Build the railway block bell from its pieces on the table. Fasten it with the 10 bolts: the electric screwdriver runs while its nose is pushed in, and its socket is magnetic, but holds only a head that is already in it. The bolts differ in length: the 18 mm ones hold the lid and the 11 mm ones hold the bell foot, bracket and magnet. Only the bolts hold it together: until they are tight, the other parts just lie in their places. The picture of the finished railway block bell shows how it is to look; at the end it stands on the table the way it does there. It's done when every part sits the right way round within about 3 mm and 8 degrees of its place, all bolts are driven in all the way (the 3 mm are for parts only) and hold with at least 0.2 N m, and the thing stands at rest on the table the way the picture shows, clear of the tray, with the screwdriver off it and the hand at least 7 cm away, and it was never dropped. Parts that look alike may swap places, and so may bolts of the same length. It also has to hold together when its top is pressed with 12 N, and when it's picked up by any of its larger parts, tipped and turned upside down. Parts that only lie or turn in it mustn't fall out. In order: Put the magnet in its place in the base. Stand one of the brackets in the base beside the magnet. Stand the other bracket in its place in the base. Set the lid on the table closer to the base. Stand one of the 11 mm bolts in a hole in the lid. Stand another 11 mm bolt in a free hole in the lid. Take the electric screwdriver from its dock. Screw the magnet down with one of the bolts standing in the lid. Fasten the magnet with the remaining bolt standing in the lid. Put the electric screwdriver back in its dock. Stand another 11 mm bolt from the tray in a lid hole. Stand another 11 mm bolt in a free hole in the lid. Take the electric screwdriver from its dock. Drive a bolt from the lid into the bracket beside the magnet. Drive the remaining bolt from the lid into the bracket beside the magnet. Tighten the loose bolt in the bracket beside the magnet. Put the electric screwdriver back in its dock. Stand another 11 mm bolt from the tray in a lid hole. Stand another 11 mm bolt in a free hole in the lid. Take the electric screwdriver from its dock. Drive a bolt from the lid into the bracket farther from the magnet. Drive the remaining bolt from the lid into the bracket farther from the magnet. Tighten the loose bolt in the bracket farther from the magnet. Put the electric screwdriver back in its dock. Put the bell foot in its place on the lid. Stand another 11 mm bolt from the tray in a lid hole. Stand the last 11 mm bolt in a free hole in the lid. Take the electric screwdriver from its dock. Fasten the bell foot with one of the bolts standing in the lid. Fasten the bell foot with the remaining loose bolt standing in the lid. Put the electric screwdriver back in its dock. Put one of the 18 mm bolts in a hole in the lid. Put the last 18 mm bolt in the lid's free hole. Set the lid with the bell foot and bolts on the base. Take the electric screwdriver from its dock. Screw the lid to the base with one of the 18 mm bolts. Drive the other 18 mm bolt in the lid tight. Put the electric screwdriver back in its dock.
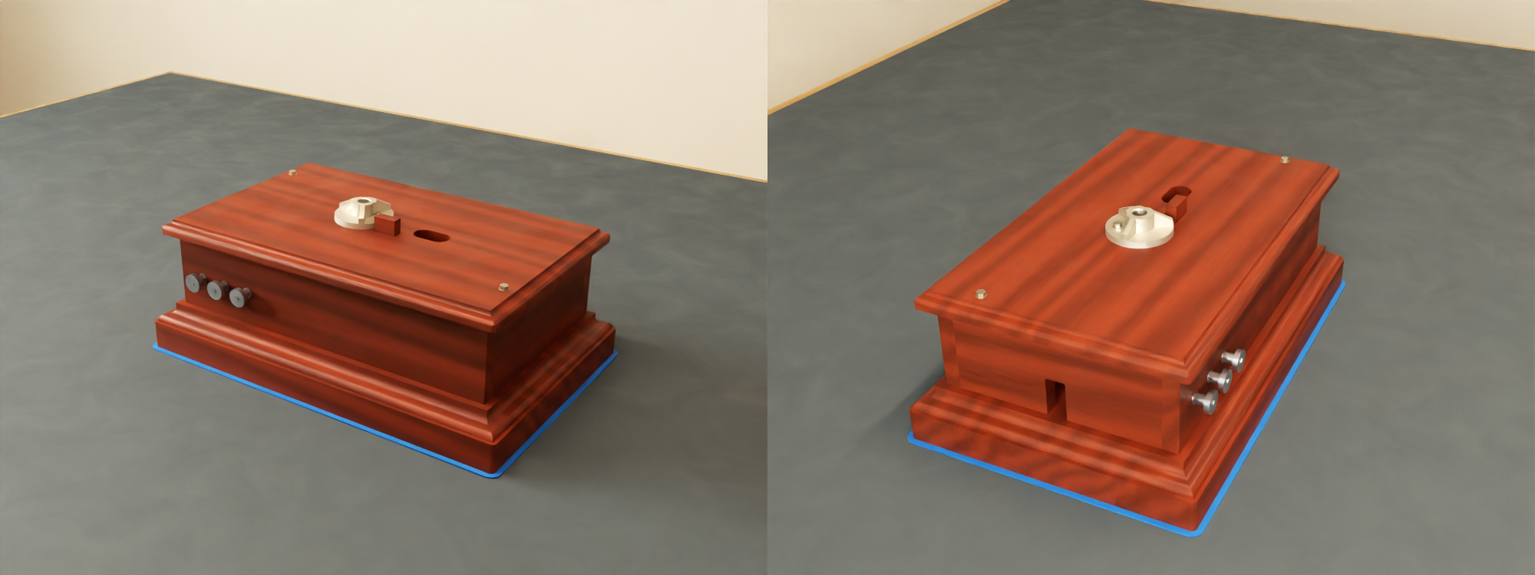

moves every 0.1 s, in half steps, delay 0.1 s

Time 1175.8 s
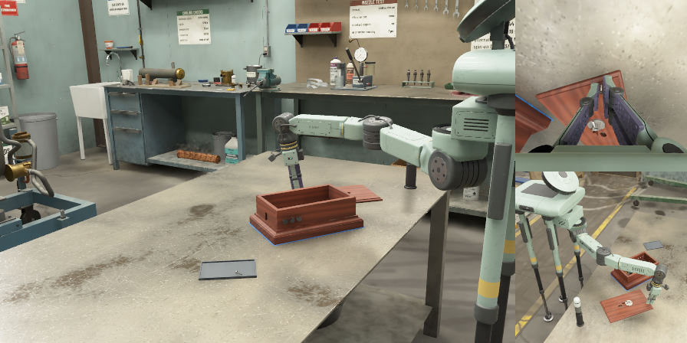C516 R536642695518598498513500599006e599583643

hold
hold
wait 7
R500500500500500500514
R500500500500500500506
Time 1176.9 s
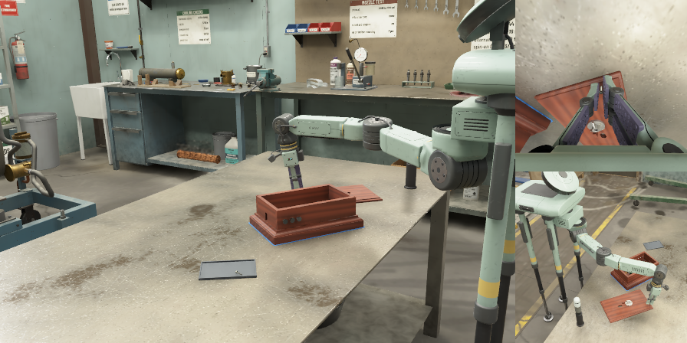C516 R536643695518598498513500599006e599583643

hold
hold
hold
hold
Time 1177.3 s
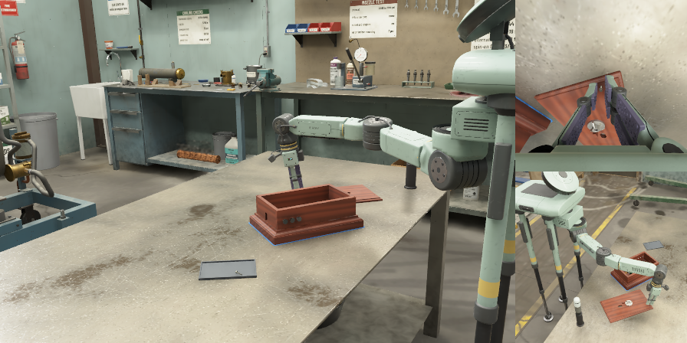C516 R536643695518598498513500599012e599583643

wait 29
R500496500
R500488500
R500472500
R500458500
R501438498
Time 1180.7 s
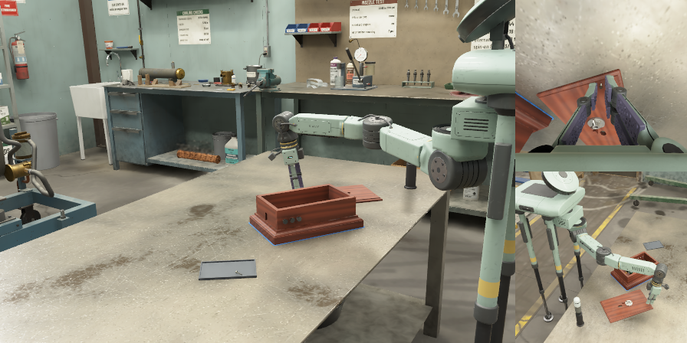C516 R536640695518598498513500599012e599582643

R500424496
R495426481500504500500
R487440463502506501500
R478460440501508503500
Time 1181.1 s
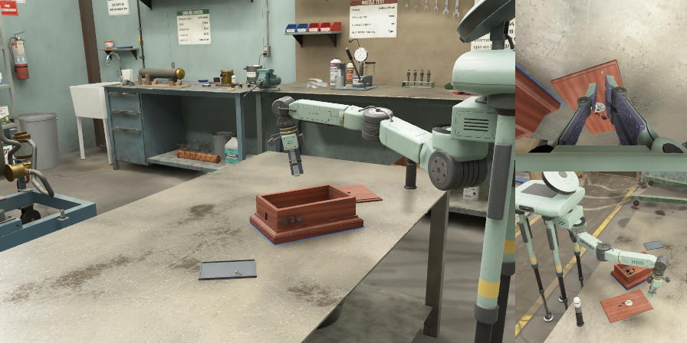C516 R536625694517598498514500599012e598575642

R472478423501510503500
R470490407501512503500
R468496400501512503500
R467498397500512504500
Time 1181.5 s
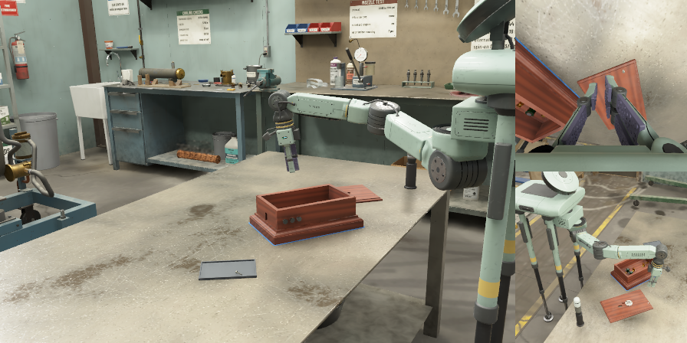C516 R530619678515599499521498598012e604570643

R465498396500510504500
R466498399499510502500
R465498403499510502500
R465498401499508504500e479502494
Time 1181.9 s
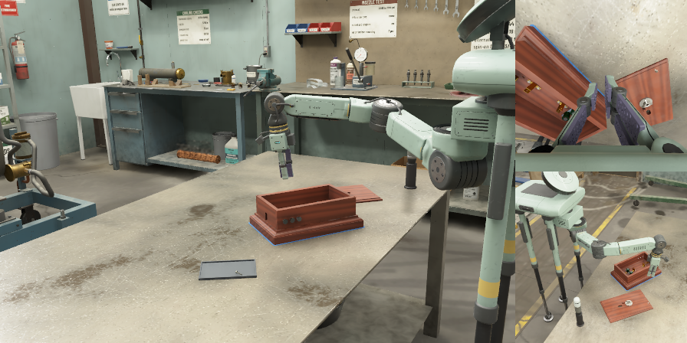C516 R523618655513599499529497596012e604568643

R465498396499508504503
R466500399501508503500
R465500396501508503500
R465500396499510502496
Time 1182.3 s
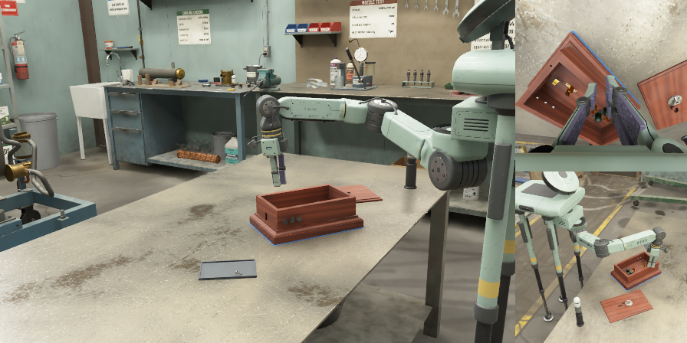C516 R516618634511599500535497594016e599568641

R466500399499510504500
R466502399499508504500
R465502401501508503500
R465502401501508503500
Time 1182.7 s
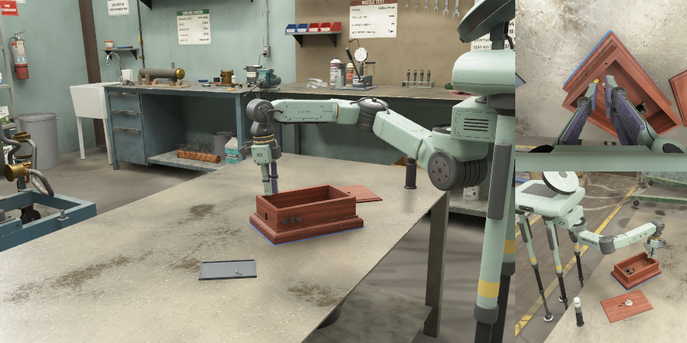C516 R509618611508600499541497591012e590567636

R466500399500508504500
R467500397499508504500
R467500397499508502500
R466502399501510503500
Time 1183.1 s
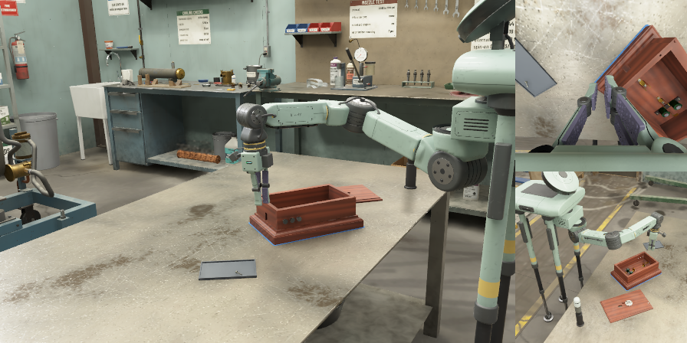C516 R501618589506600499547498588012e579565628

R467504403500510504500
R465504401500510504500e447506448
R467504403500510504500
R467504402500510504500
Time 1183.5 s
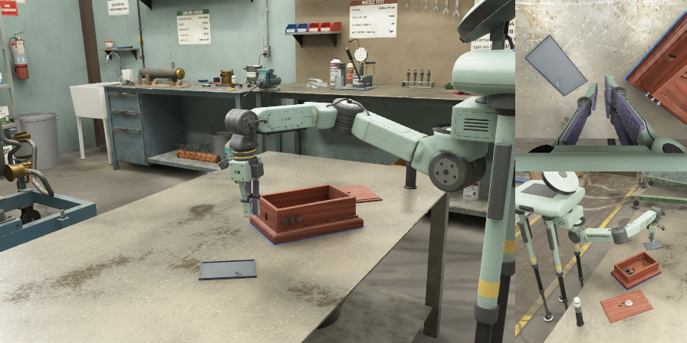C516 R494619568504600500553498585012e567565617

R468504404500510504500
R470516411500510504500
R474530428500510504500
R484550453499508504500
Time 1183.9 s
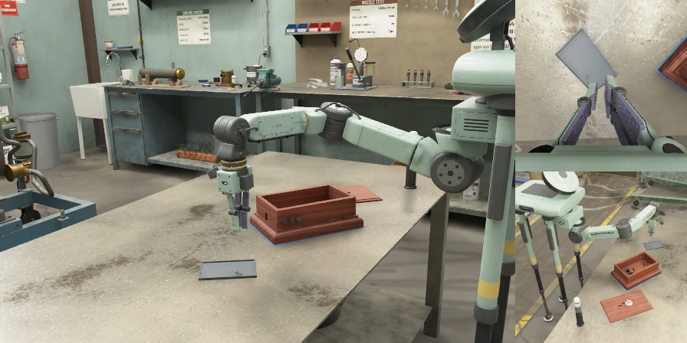C516 R487621547502600500559499580012e556565603

R492566471499506504500
R495576490
R498574495
R500560500
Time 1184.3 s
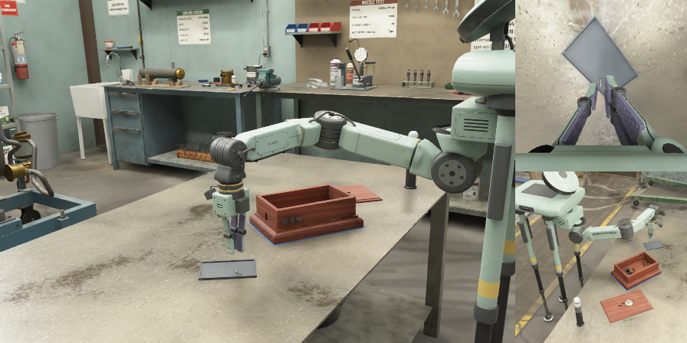C516 R485634540500600500563500578012e552571599

R500542500
R499526502
R500514500
hold
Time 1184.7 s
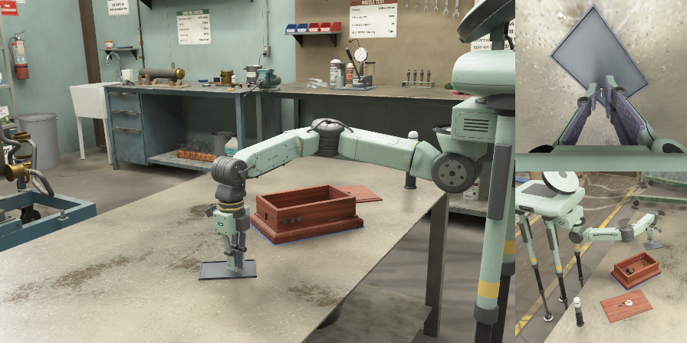C516 R484644540500600500563500578012e552576600

hold
hold
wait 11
R500502500
R500508500
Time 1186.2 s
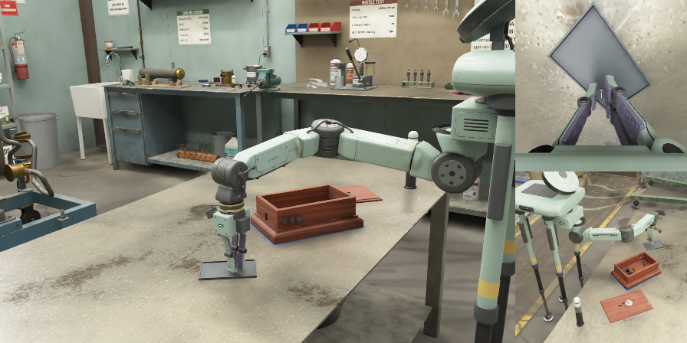C516 R484645540500600500563500578012e552576600

R502510501498498499500
R502510501497498501500
hold
R500504500
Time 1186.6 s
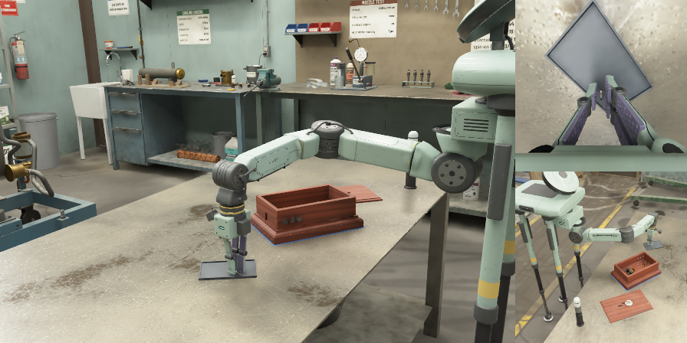C516 R485646540499600499562501578012e552577601

hold
hold
R500502500500500500488
hold
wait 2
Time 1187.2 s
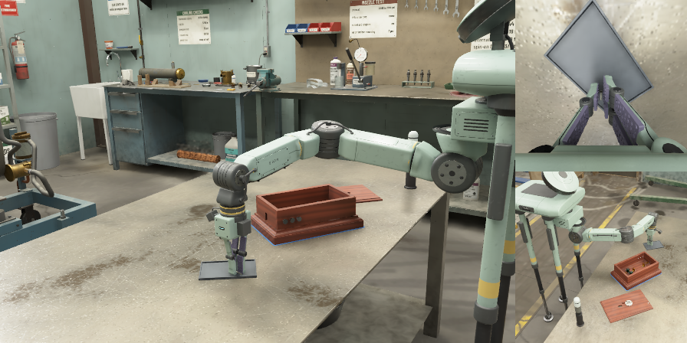C516 R485647540499600499562501578007e552578601

hold
hold
hold
hold
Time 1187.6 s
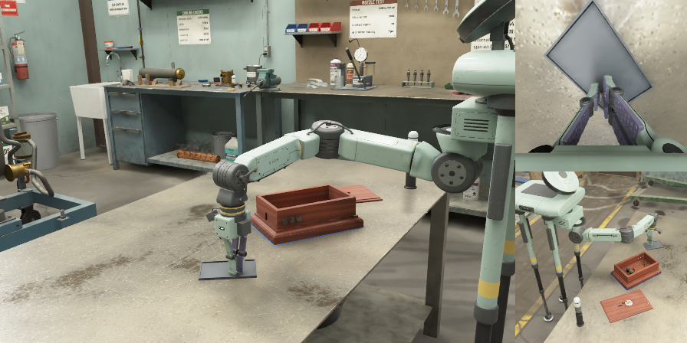C516 R485647540499600499562501578006e552578601

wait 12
R500498500
R500492500
R499480502500496500500
R502468507500488500500
R505458519500472500500
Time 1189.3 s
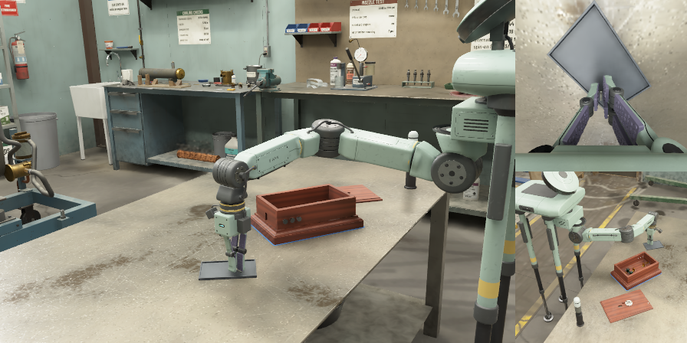C516 R485644540499600499560501580006e552577601

R510456536500452500500
R517458556500432500500
R522464575503416499500
R526470589503410499500
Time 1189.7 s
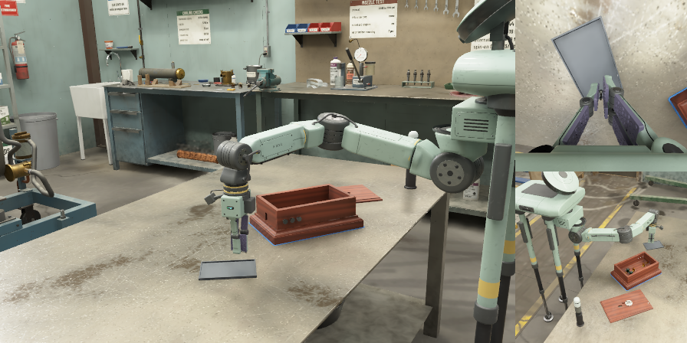C516 R488635550499600499524501597006e556573607

R529470597501406498500
R530470600501408498500
R530472600501410498500
R528474599501412498500
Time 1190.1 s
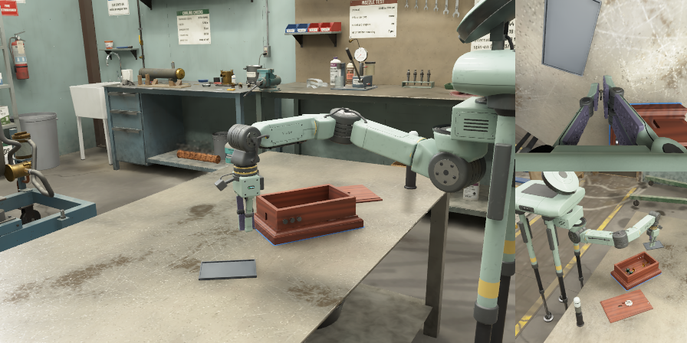C516 R494628570500600500457500590006e567572620

R528474601501412498500
R526474598501412498500
R526474598501410498500
R526478598501408498500
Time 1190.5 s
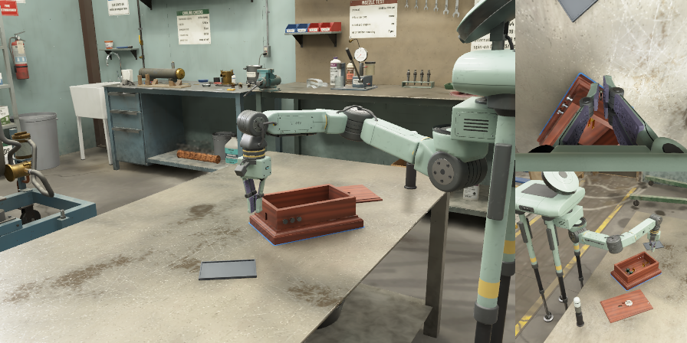C516 R500622592501600500411501545006e579572631

R525482591500406500500
R522488575500412500500
R518498558501424498500
R511506538501444498500
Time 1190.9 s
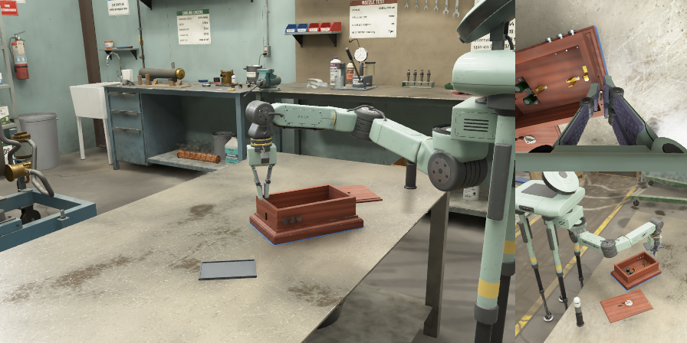C516 R505619610501600500402501481006e588574637

R505512519502468501500
R502514507502486501500
R501512503
R500506500
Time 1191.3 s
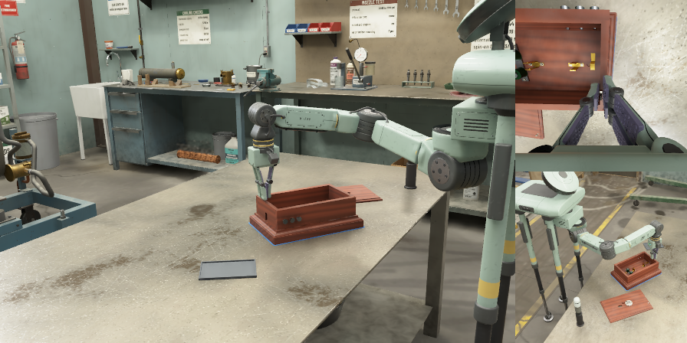C516 R506621614501600501408501460006e591575639

hold
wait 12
R498502499500498500500
R499502497503498499500
R499504497
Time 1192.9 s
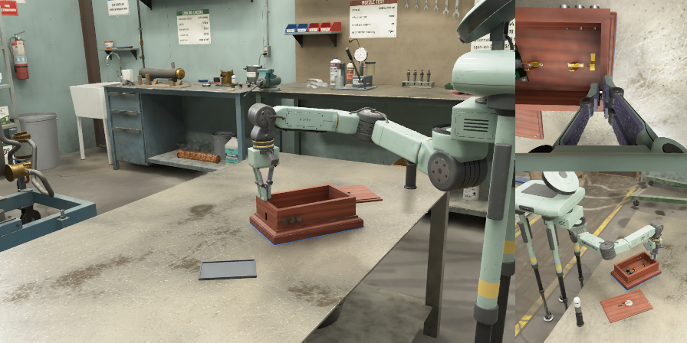C516 R506622614501600501408501460006e591576639

R500504500
R500504500500500500514
R500502500500500500508
hold
